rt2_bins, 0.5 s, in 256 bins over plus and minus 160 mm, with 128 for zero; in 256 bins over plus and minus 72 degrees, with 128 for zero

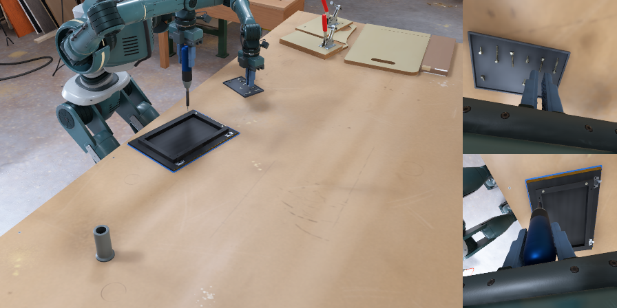R 347 -44 231, 0 -1 -100, 99 -17 0, 35. L 435 270 35, 1 0 -100, 89 -45 0, 8. Base. Camera 1247 -1395 991, -39 72 -58, 88 48 2

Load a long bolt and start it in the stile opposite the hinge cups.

0 130 133 124 128 128 128 255 131 135 119 128 128 128 234 128 128 128
